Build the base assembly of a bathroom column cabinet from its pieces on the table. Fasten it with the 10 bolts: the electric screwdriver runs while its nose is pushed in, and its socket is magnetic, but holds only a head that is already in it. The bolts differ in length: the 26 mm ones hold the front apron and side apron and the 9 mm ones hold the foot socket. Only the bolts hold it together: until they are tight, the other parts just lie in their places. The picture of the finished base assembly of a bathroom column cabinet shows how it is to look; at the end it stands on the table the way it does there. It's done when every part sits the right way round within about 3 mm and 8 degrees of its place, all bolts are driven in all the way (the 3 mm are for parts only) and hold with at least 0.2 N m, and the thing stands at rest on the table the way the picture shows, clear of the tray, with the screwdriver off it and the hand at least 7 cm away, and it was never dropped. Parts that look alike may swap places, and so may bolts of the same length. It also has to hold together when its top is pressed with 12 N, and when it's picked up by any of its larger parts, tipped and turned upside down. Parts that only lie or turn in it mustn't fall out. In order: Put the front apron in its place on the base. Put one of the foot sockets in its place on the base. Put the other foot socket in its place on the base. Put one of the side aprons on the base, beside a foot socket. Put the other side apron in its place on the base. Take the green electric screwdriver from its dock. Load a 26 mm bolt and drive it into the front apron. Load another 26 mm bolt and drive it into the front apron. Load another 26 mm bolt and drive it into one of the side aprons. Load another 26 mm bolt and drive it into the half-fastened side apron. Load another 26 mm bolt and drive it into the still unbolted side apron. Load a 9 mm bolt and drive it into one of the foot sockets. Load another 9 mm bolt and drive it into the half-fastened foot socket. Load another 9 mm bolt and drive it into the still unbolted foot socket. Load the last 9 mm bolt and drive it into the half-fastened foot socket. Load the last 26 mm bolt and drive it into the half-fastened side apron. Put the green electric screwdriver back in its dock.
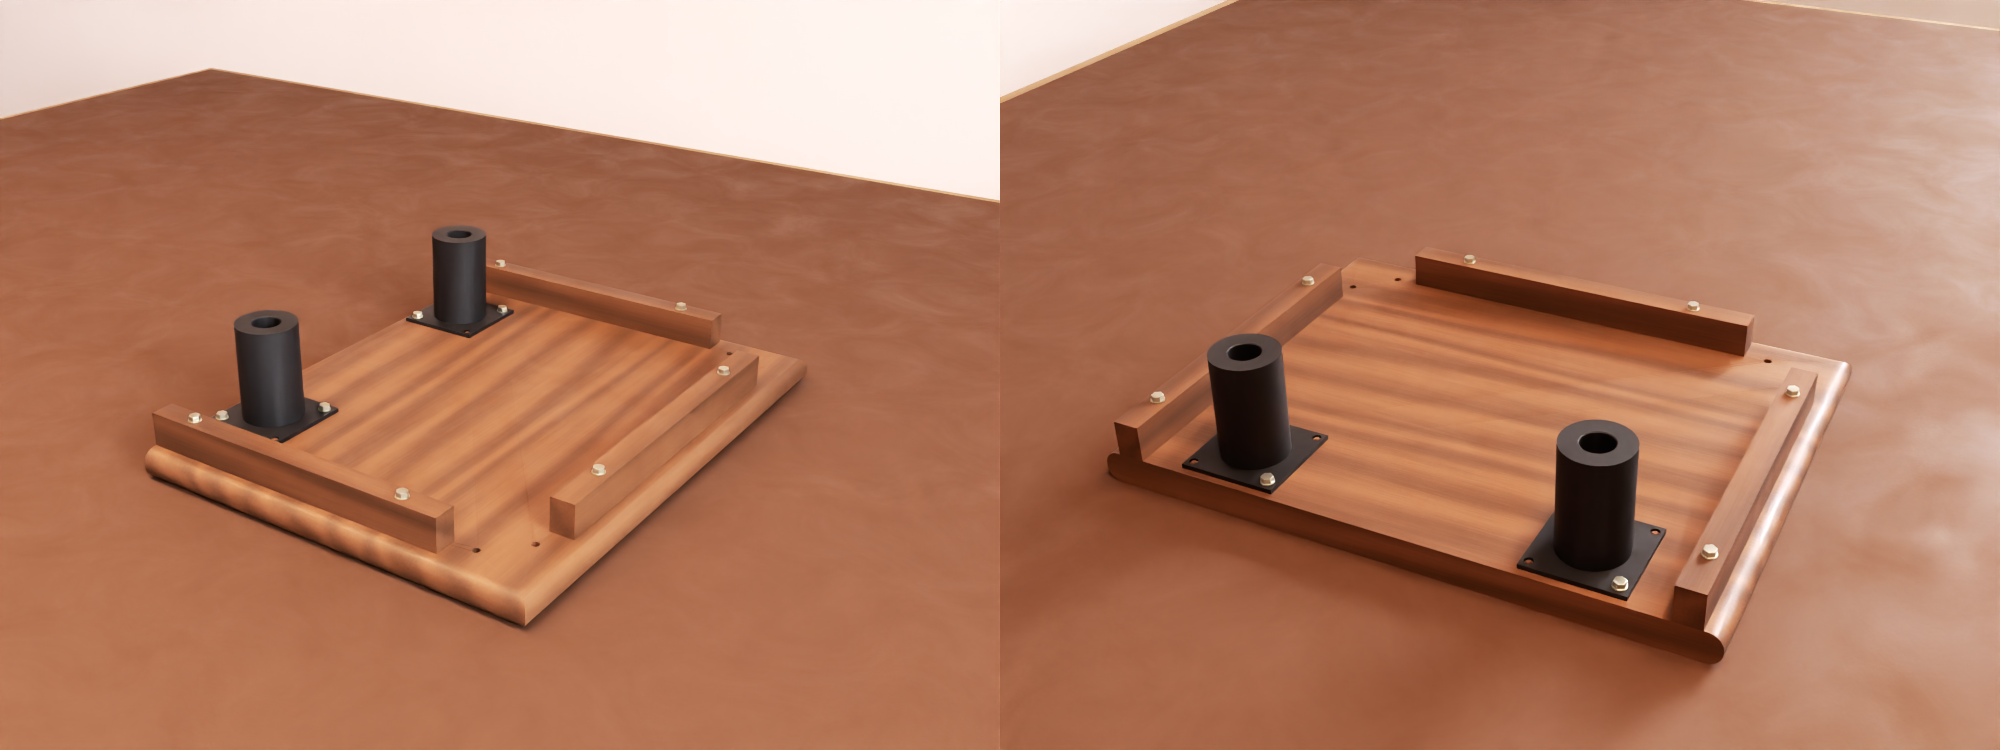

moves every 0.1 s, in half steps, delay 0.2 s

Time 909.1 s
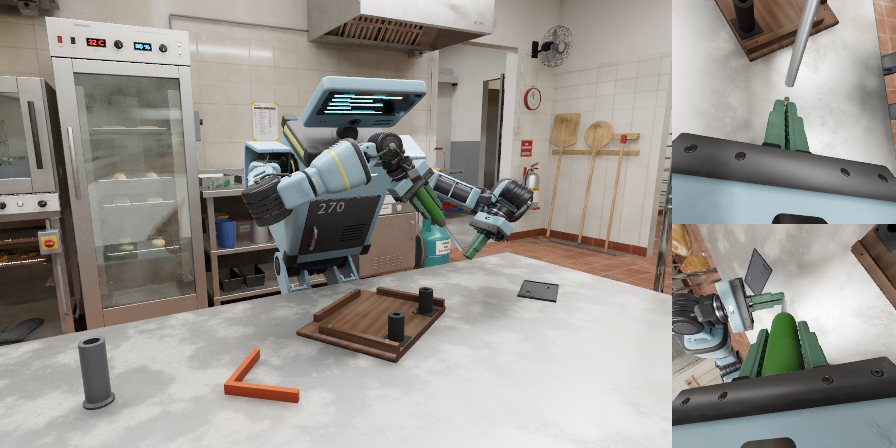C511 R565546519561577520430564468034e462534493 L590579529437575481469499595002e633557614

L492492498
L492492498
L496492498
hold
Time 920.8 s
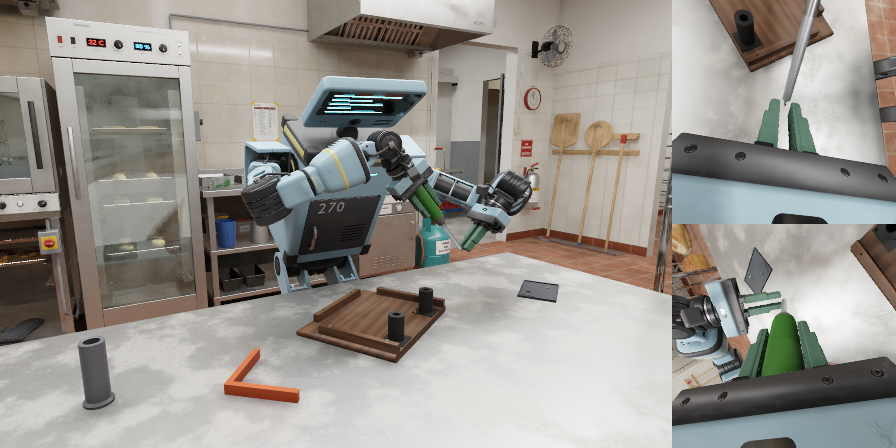C511 R564546519561577520430564468034e462534493 L588573527437575481470499595012e633556611

R500502478495500515500 L522494511498532495500
R499502466490502526500 L520502510499542493500
R498500454487502536500 L518508509498550490500
R498500445486502542500 L520510510498552490500e495470460
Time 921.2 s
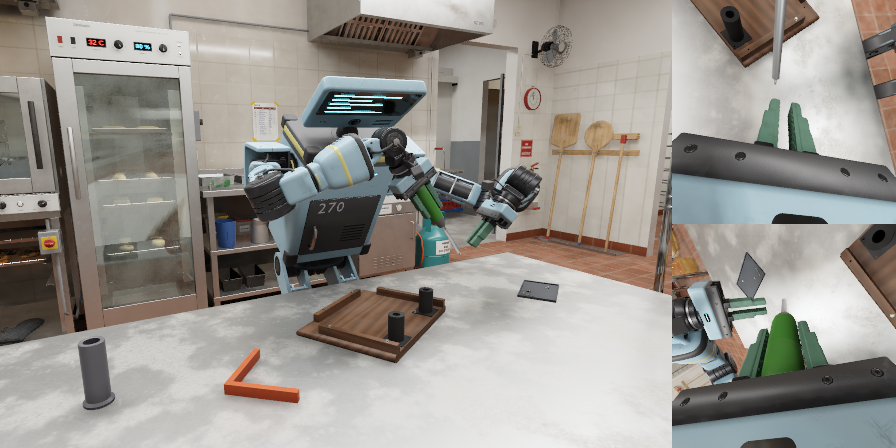C511 R564546516553583518424556467034e464532493 L593571530437577493489500599012e633553608

R496500440484502546500 L522510511498552490500e499454466
R496500440483502543500 L522510511499552488500e498452468
R498502445485500539500 L522510511496554489500e498452468
R497514456489500532500 L522512511496554489500e496456471
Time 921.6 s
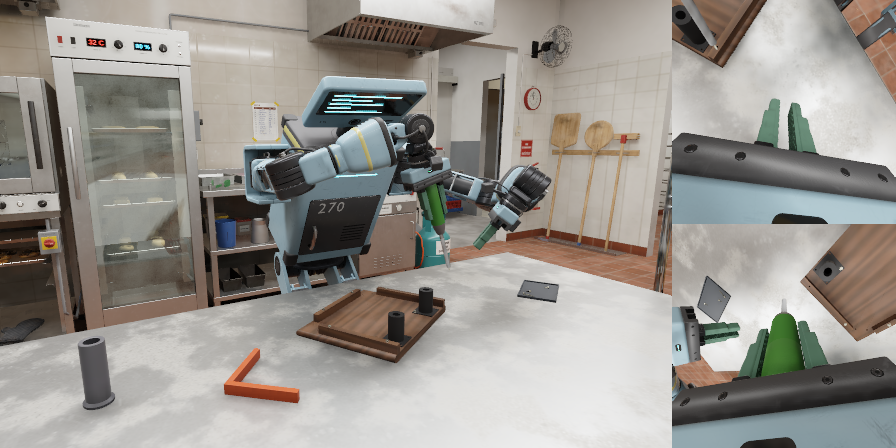C511 R563546504524597507410525463034e476520496 L598573532444581515528501596012e632547599

R498522468490502524500 L525508508495552491500e495456473
R496534480494502513500 L523510507495552493500e495458478
R497542492497500505500 L523510507493552492500e495458482
R498540499 L522508504492554494500e496458485
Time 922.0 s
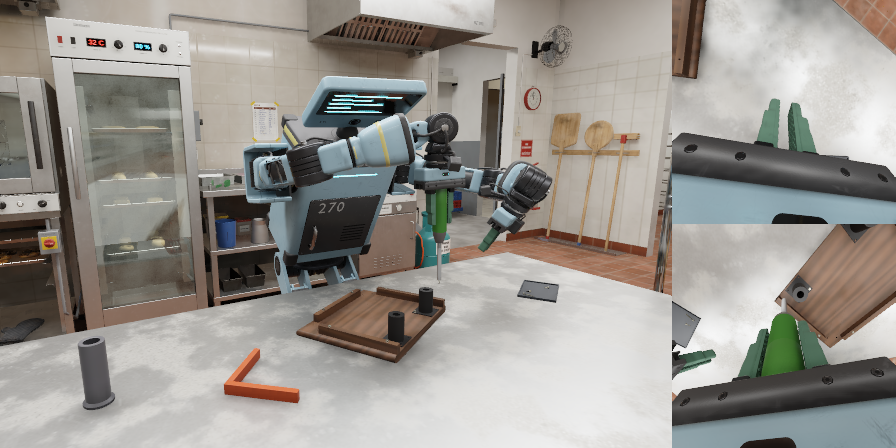C511 R563550495502600499407502463034e487514501 L603575534460585533563501577012e631537593

R500534500 L522508504491554496500e497460488
R500526500 L522510504491552496500e497462492
R502512501 L523508502489552495503e497460496
R499508502 L525512503491552496500e498462499
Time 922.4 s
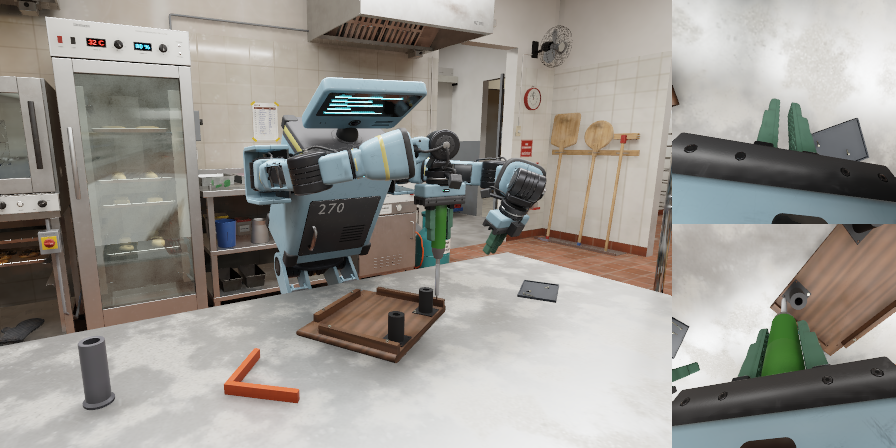C511 R563559494501600499407500463034e487519501 L608577535478589540589501546012e630528590

L526510502490552497497
R500500500 L523510502490554497500e504486506
L522508500489554499496
L522508500491552500500
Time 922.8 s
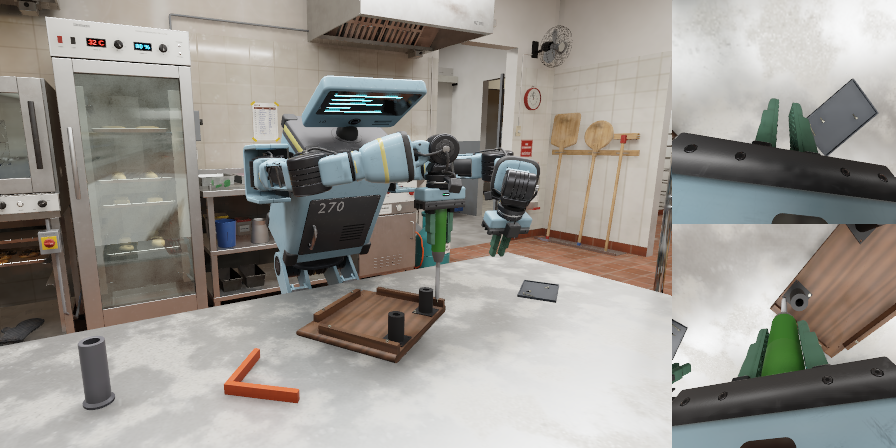C511 R563561495501600499407500463034e486519501 L613580535496592538600501508012e630521589

L522510500492552503500
L521510499491552505500
L521510499491552505500
L518510500493552505500e512496521
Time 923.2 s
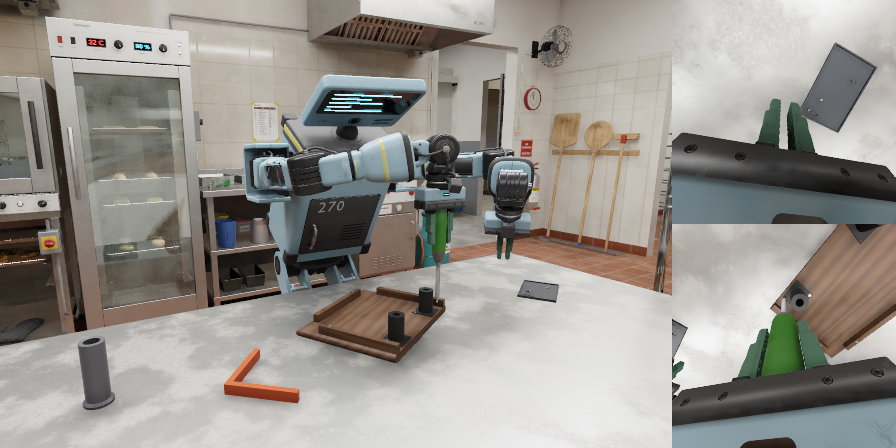C511 R563561495501600499407500463034e486519501 L618582535509595531595501468010e631520592

L518510500493552505500
L521510499490554506500
L521508499490554506500
L518510500493552505500
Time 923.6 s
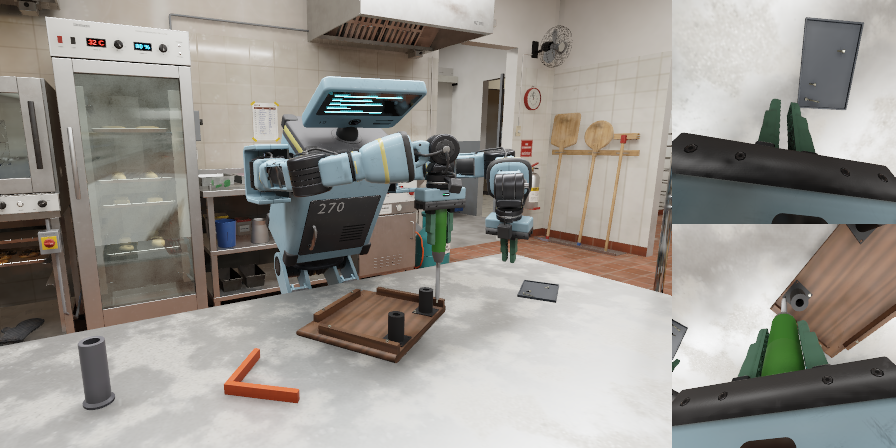C511 R563561494501600499407501463034e486520500 L622584535515597520575502434010e634520597

L518508500495552506500
L518508500496552509500
L516510499497552510500
L515510501500552509500
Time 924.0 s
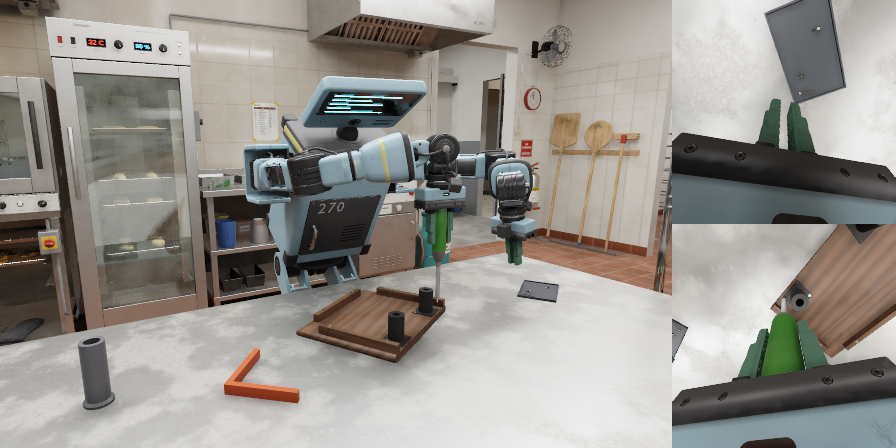C511 R563561495501600499407501463034e487519501 L626586535516598508542501409010e637522604

L515508501500552509500
L515508501499554511500
L515508501499554511500
L514510503502552510500
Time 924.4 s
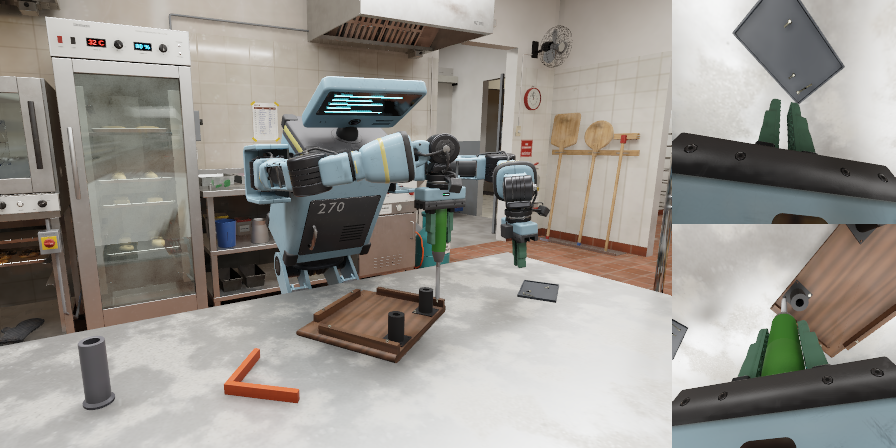C511 R563561495501600499407501463034e486519500 L630588535510599503504502400010e639524608

L515510501500550509500
L512516499500544509500e502502505
L510524503501536507500
L505528503500524504500
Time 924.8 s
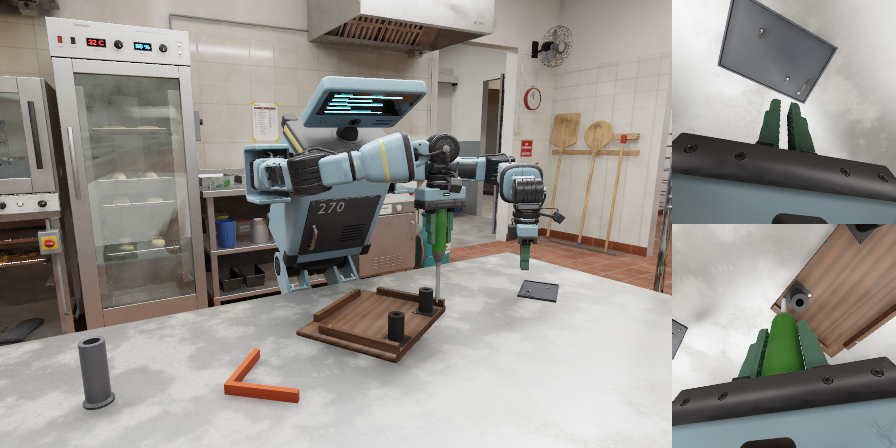C511 R563561495501600499407501463034e487519501 L633590535503600500466501406010e639526611

L504528502499514502500
L502526501
L500520500500502500500
L500510500
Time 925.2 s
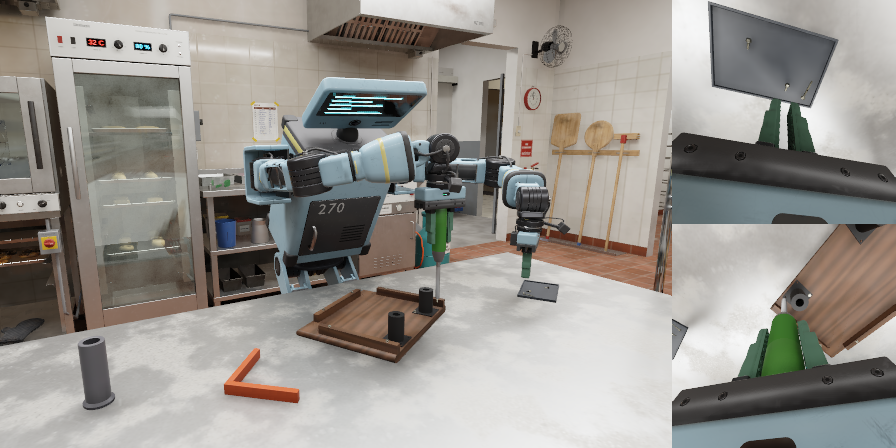C511 R563561495501600499407501463034e487520500 L634596535500600500451500413010e640528611

hold
L500500500
hold
hold
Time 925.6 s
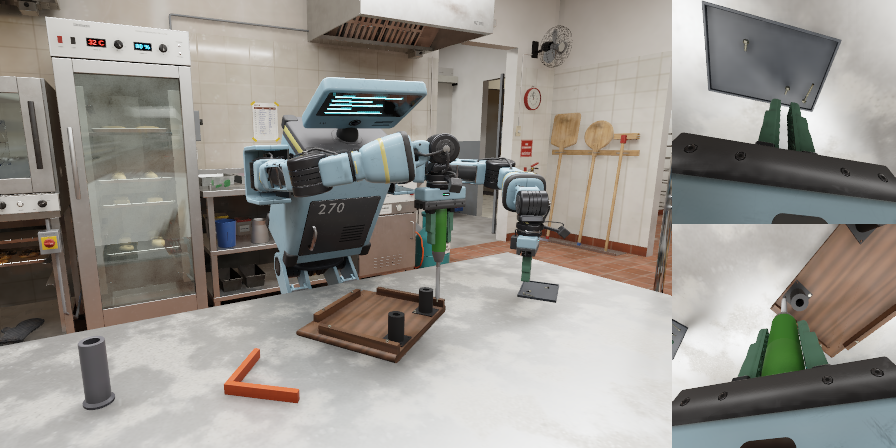C511 R563561495501600499407501463034e487520500 L634598535500600500451500413010e639529611

hold
hold
hold
hold
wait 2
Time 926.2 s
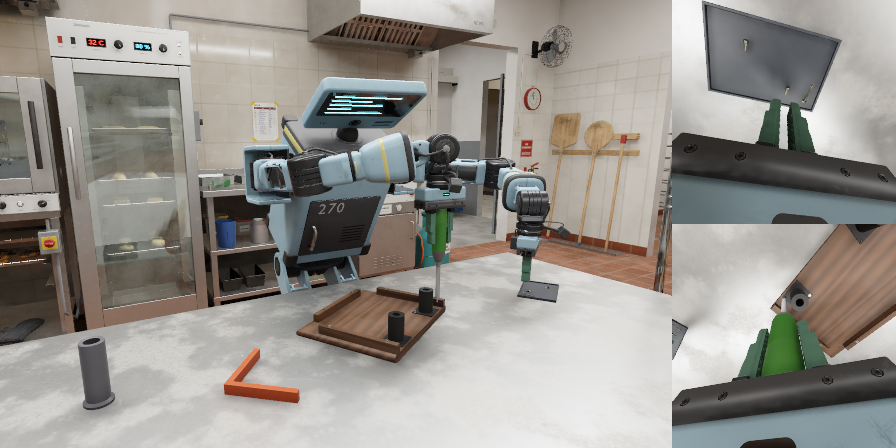C511 R563561495501600499407501463034e487520500 L634598535500600500451500413010e639529611

hold
hold
hold
hold
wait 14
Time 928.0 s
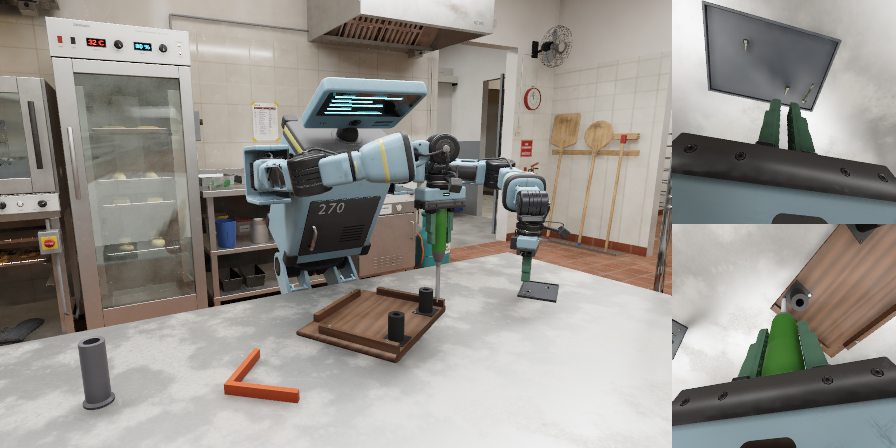C511 R563561495501600499407501463034e487520500 L634598535500600500451500413010e639529611

hold
hold
hold
hold
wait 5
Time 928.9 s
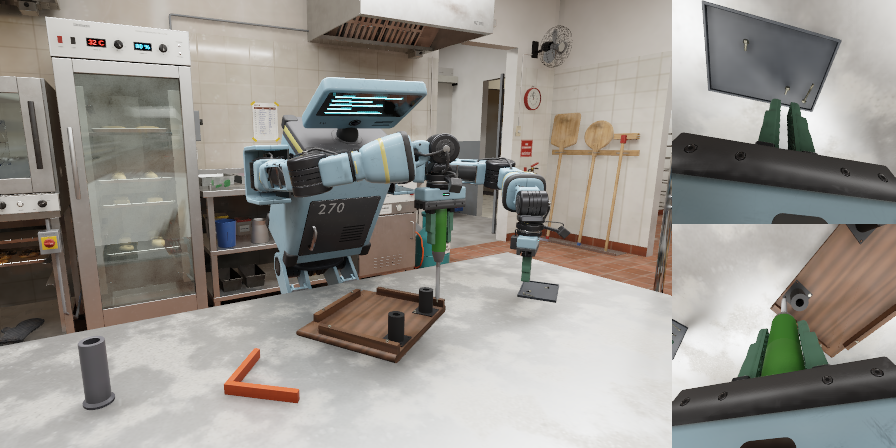C511 R563561495501600499407501463034e487520500 L634598535500600500451500413010e639529611

hold
hold
hold
hold
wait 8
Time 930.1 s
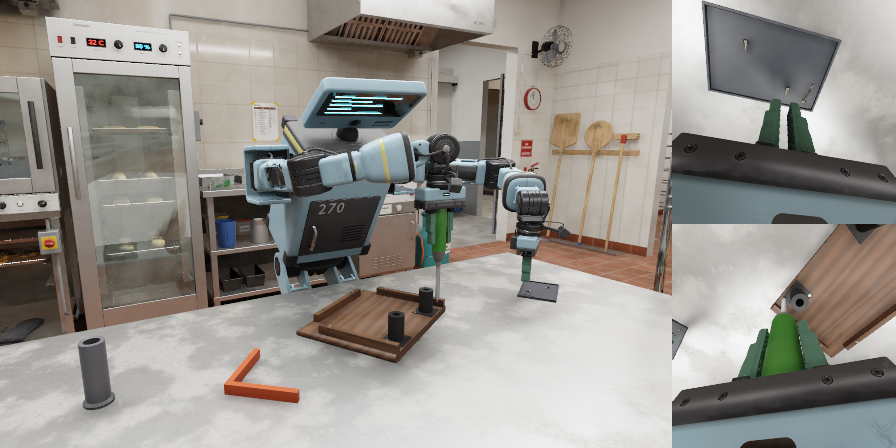C511 R563561495501600499407501463034e487520500 L634598535500600500451500413010e639529611

hold
hold
hold
hold
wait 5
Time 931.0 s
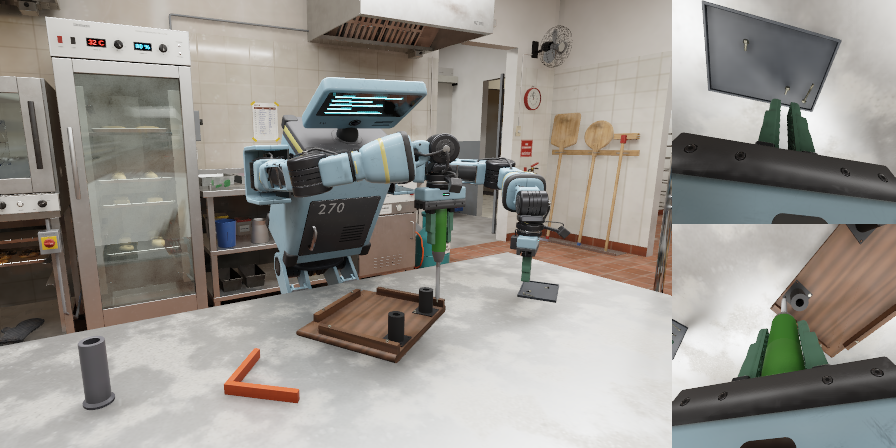C511 R563561495501600499407501463034e487520500 L634598535500600500451500413010e639529611

hold
hold
hold
hold
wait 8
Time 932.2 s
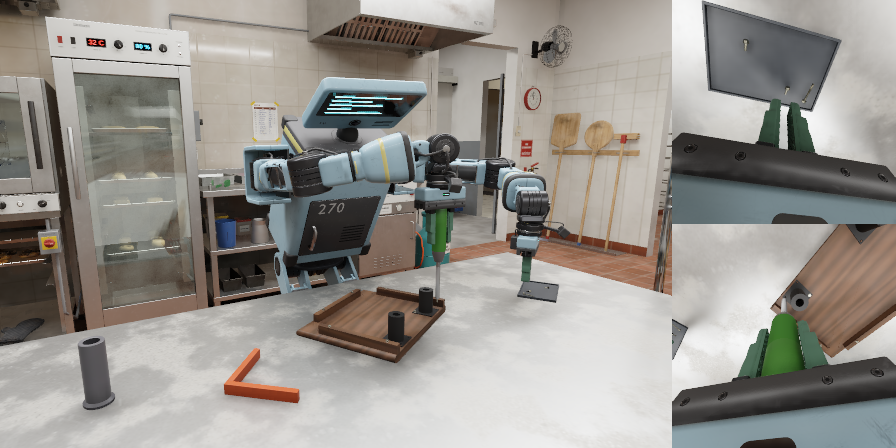C511 R563561495501600499407501463034e487520500 L634598535500600500451500413010e639529611

hold
hold
hold
hold
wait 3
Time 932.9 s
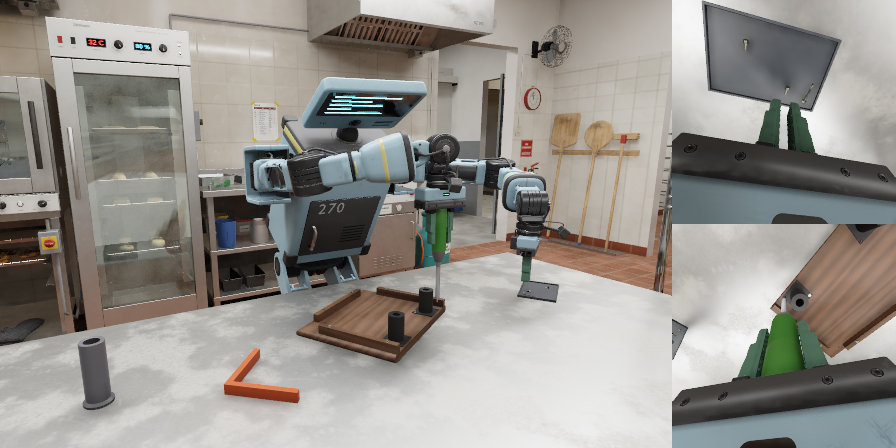C511 R563561495501600499407501463034e487520500 L634598535500600500451500413010e639529611

hold
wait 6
R498500499
R498504499
R498508499
